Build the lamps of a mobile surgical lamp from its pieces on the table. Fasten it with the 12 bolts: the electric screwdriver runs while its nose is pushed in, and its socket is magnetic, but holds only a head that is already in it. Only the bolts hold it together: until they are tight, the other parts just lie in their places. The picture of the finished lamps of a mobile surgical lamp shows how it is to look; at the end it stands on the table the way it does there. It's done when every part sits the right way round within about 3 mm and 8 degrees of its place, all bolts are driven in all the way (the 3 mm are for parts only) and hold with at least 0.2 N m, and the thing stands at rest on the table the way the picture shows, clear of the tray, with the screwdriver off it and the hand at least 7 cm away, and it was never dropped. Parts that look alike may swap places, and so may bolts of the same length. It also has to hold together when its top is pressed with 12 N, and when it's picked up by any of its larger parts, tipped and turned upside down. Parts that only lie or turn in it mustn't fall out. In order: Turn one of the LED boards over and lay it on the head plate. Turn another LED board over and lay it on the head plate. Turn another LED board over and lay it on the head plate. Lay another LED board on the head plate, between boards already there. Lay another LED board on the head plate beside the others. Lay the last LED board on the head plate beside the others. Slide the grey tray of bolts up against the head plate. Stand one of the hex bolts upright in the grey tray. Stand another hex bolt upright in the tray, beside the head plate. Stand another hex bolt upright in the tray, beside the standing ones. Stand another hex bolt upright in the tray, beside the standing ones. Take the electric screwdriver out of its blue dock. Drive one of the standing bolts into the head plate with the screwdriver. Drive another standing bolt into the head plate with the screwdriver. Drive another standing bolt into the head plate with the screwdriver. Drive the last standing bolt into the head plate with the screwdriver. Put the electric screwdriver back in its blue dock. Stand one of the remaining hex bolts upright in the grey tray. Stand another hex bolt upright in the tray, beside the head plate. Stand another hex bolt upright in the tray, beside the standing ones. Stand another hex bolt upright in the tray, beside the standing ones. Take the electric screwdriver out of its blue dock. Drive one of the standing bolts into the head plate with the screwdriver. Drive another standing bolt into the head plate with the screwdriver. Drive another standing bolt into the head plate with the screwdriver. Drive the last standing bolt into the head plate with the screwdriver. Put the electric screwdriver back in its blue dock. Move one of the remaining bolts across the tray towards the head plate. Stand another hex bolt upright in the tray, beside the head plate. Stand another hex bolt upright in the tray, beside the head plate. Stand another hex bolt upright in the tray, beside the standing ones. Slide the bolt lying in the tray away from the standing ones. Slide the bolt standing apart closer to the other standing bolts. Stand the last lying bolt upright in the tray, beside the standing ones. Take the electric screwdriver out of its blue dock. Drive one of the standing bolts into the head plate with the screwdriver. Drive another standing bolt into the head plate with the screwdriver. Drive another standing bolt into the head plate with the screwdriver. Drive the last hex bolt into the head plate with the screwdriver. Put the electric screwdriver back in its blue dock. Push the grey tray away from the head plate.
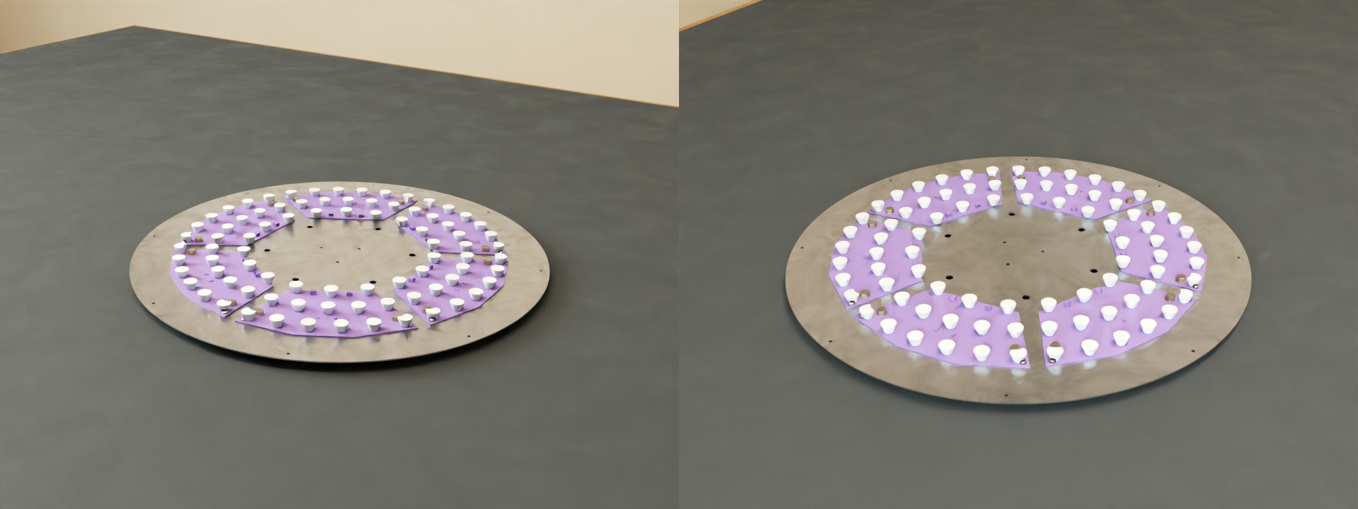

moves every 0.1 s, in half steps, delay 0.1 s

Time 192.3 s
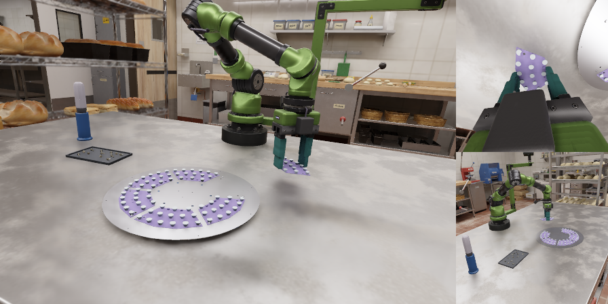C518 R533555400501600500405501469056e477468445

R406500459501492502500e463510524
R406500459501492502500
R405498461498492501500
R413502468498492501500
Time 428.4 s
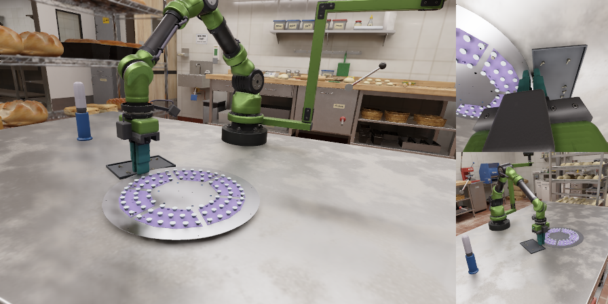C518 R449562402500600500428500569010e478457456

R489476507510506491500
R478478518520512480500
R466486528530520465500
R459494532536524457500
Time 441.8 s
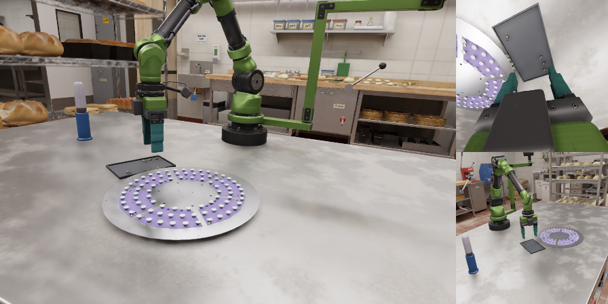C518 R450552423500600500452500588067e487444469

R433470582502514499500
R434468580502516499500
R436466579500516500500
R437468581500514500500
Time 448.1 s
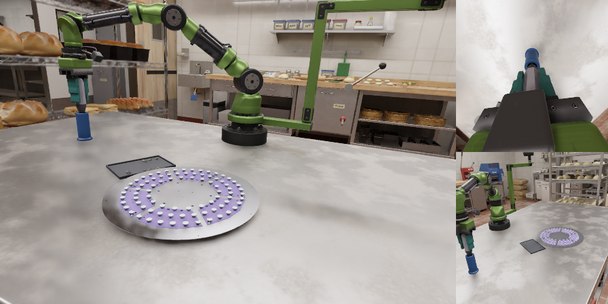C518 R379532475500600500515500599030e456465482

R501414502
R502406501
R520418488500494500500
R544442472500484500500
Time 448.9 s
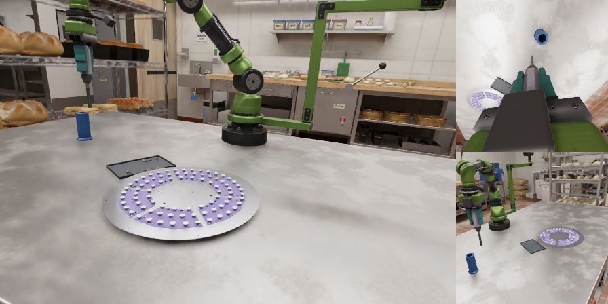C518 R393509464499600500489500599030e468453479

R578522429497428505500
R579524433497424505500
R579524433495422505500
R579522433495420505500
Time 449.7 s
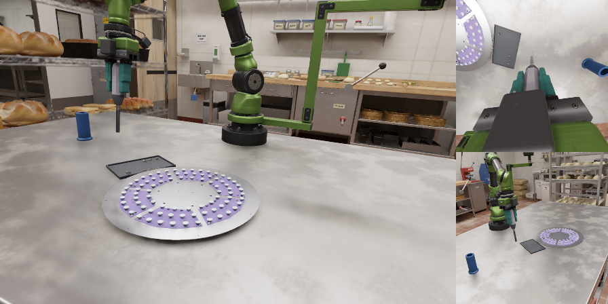C518 R428520434496599489405499531030e491439481

R578526436492420500500
R580526435492422500500
R577526438493426498500
R570526444495432497500
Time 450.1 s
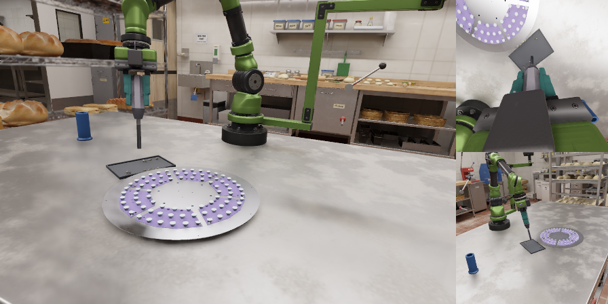C518 R445527420504598483404499472030e494439480

R551528459495452497500
R527530478498476499500
R510520491
R503506497
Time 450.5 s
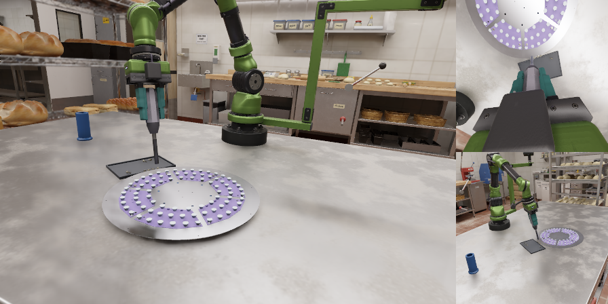C518 R455533412511598483417500444030e491441477

R500500500
hold
hold
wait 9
R500500506
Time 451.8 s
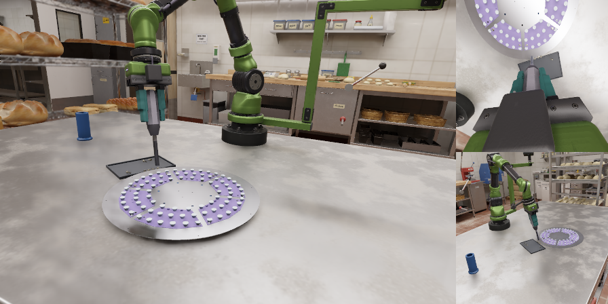C518 R455533412511598483417500445030e490441476

R499502511499498498500
R497504511
R499504511
R498504507
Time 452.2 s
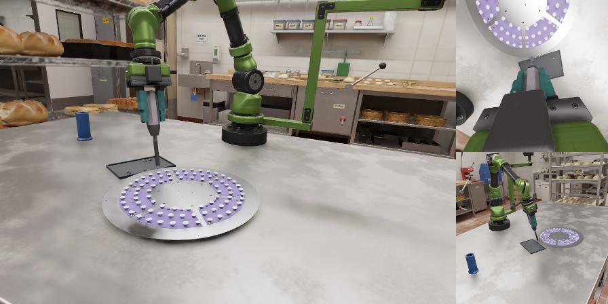C518 R454534414512598482417500444030e490441477

R499504502
R500504500
R500504500
R500504500
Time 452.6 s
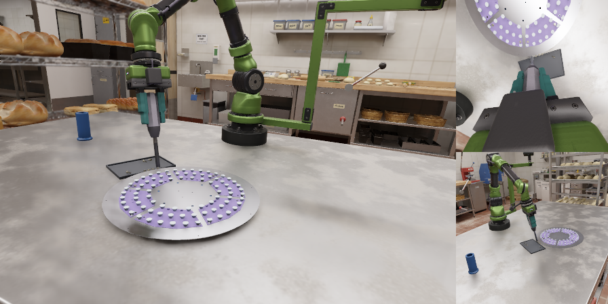C518 R454536414512598483417500444030e490441477

R500504500
R500498500
hold
hold
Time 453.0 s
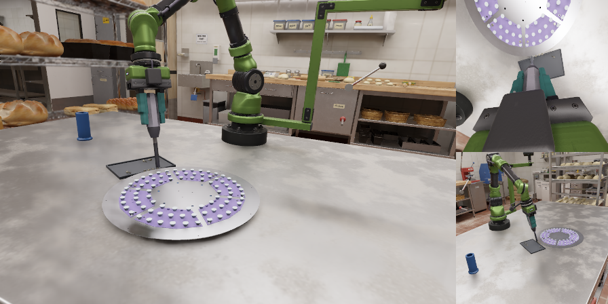C518 R454536414512598483417500444030e490441477

hold
hold
hold
hold
hold
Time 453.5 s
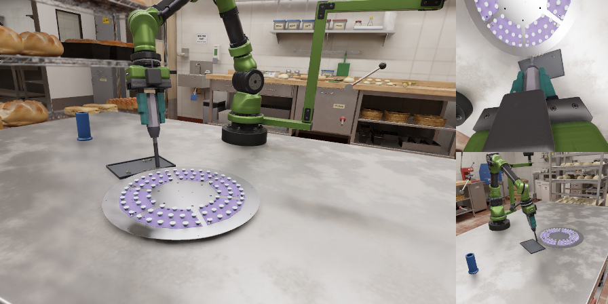C518 R454536414512598483417500444030e490441477

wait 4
R499500498
R498500494
hold
R498502501
R499502502
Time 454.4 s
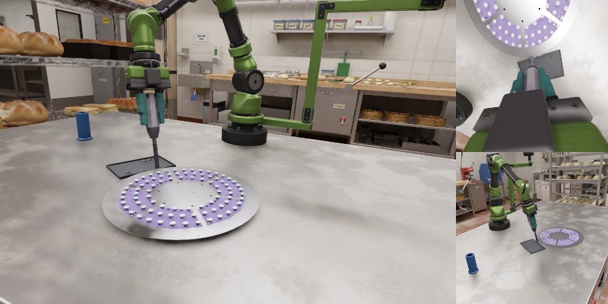C518 R454536414512598483417500444030e489441477

R499502504
R502502506
R503500505
R504500501
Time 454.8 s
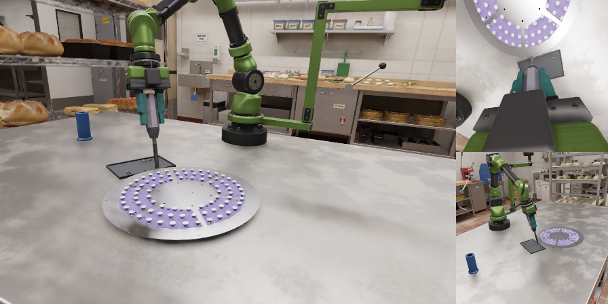C518 R454536414512598481417499444030e490441477

R505500497
R503498495
R499498496
R497500495
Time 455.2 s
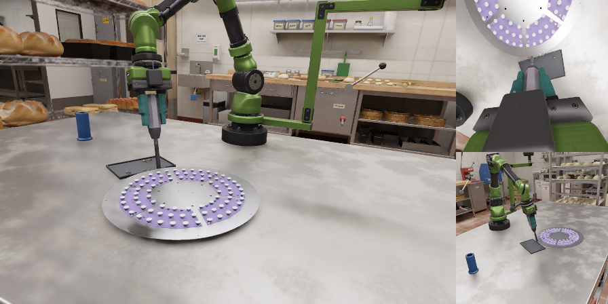C518 R455536414512598483417500444030e490441477

R497502495
R495502497
R496502499
R496500501
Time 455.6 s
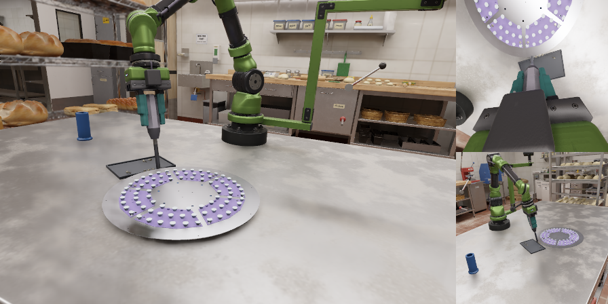C518 R454536414513598484417502444030e489441476

R501500502
hold
hold
hold
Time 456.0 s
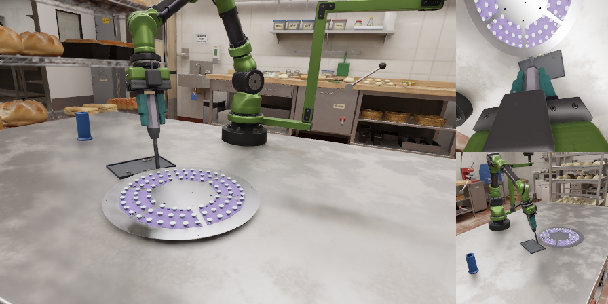C518 R454536414512598483417500444030e489441477

hold
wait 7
R500502500
R501508498
R501512498
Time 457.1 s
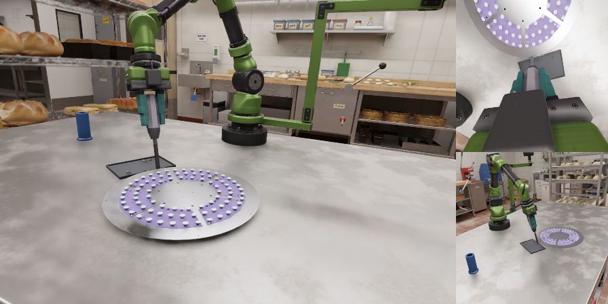C518 R454537414512598483417500444030e489441477

hold
hold
hold
R502500501
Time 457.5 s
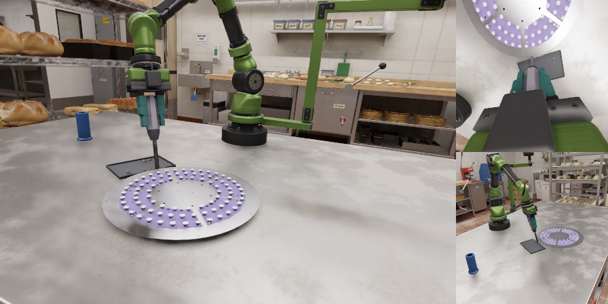C518 R454537414511598482417499444030e489441477

R501486504
R502474501502500499500
R504466493
R508472490
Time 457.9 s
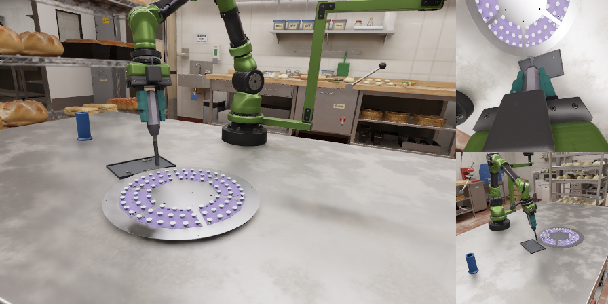C518 R454533414511598483417500444030e490441477

R504484493
hold
hold
hold
hold
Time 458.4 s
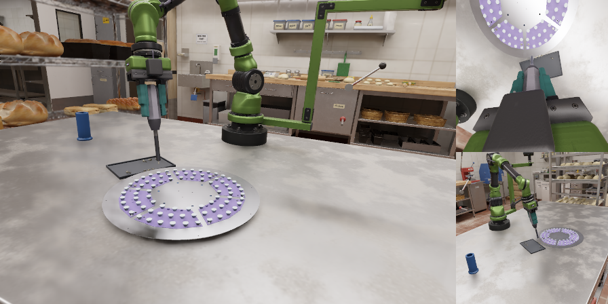C518 R455530413512598483417500444030e492440478

hold
hold
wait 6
R498498494500506500500
R498496478502520501500
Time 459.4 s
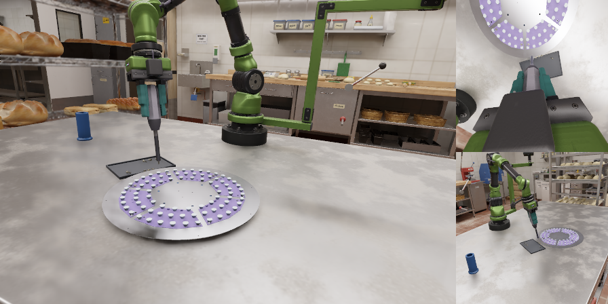C518 R455531413511598483417500445030e492440478

R494496456507536504500
R490494430512554505500
R487494412514570505500
R487492404513578503500
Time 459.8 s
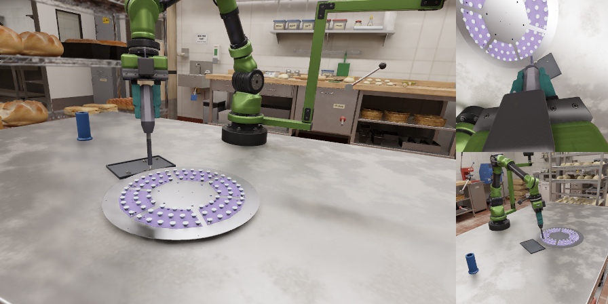C518 R454530401504599487403501474030e491442471

R487492404515580500500
R488494410514576498500
R491500422510564499500
R494512448506542498500
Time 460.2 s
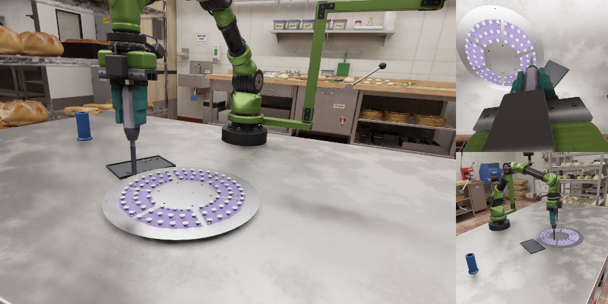C518 R451529381500600499405500530030e488455451

R497518474502522499500
R497510490
hold
R500498500
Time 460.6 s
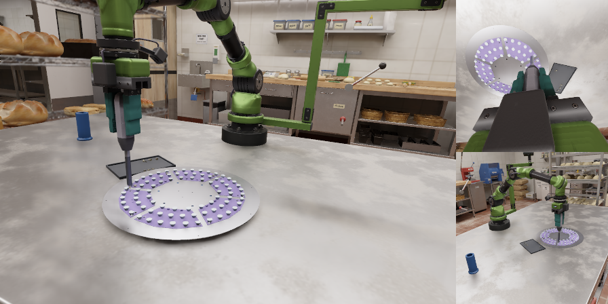C518 R451532376500600501410500544030e487463443

hold
hold
hold
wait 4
R501498502
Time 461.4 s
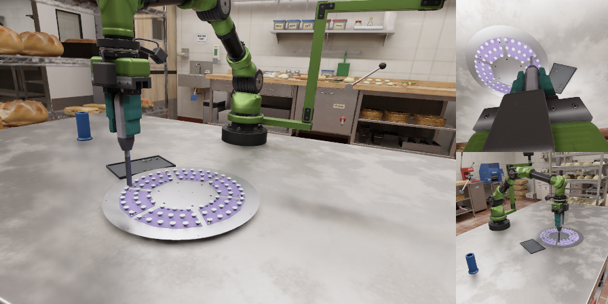C518 R451532376500600500410500544030e487463443

R501500504
R501504504
R501508502
R501506502
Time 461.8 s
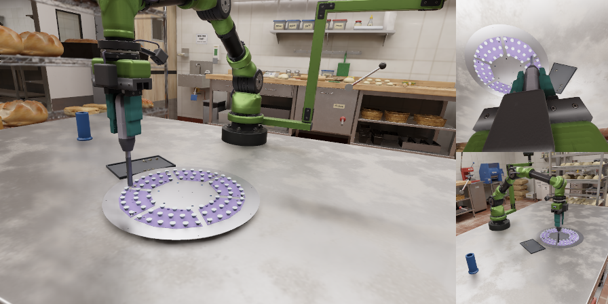C518 R451533376500600500410500544030e488462444

R502506501
hold
R500502500
hold
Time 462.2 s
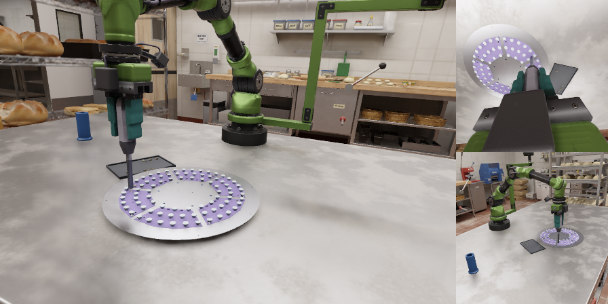C518 R451534377500600500410500544030e488462444

R500502500
R500504500
R500504500
R500498500
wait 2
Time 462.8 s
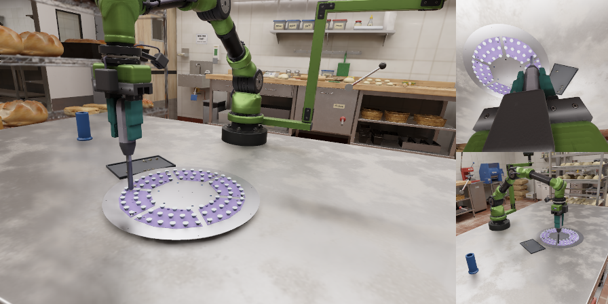C518 R451534377500600500410500544030e487462443

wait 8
R498500501
R496500499
hold
R499500498
R501500498
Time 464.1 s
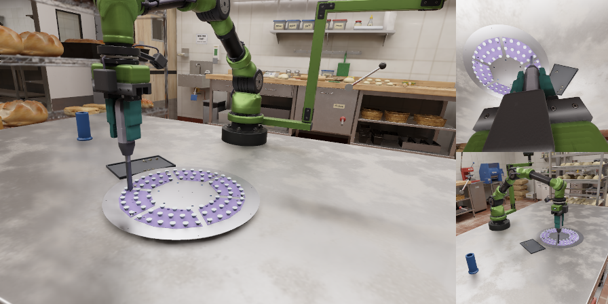C518 R451535376501600500410500544030e487463443

R504498499
R502498501
hold
R501500504
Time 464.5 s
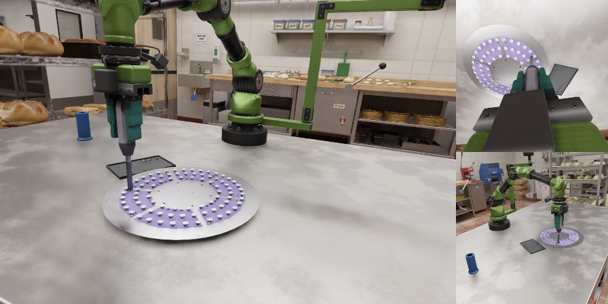C518 R451535376500600500410500544030e487462443

R499500502
R496500501501500498500
R496500499
hold
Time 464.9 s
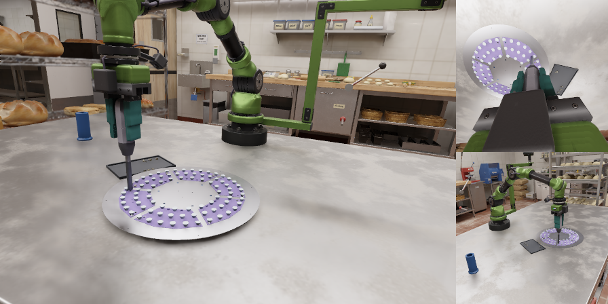C518 R450535376501600500410501544030e487463443

R500500500
hold
R502500499
hold
hold
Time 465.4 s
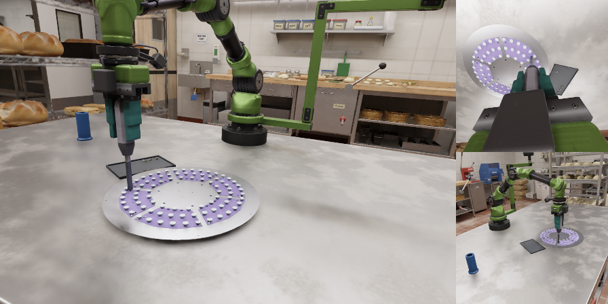C518 R451535376501600500410500544030e487463443

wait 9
R501502502
R500506500
R500508500
R502510499
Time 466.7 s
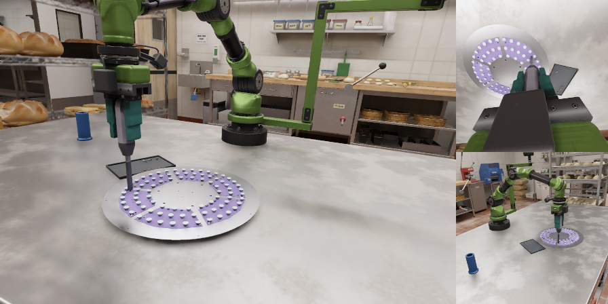C518 R451535376501600500410500544030e487463443

hold
hold
R500508500
hold
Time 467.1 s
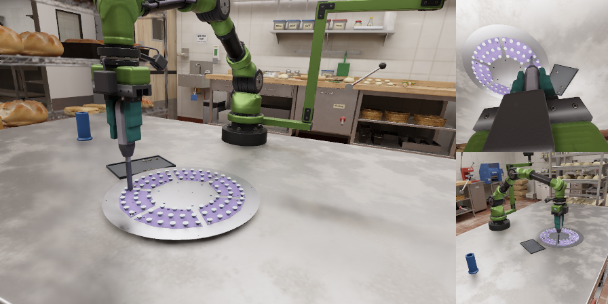C518 R451535376500600501410500544030e487463443

R501508502
hold
hold
hold
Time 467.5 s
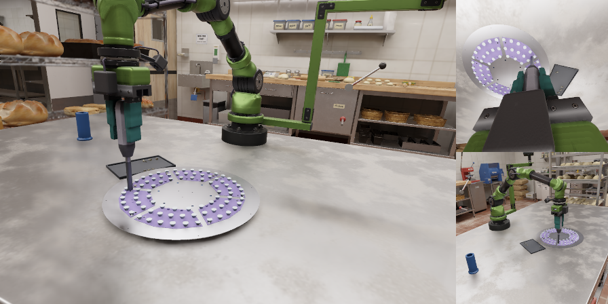C518 R451535376500600500410500544030e487463443

hold
hold
R501508502
hold
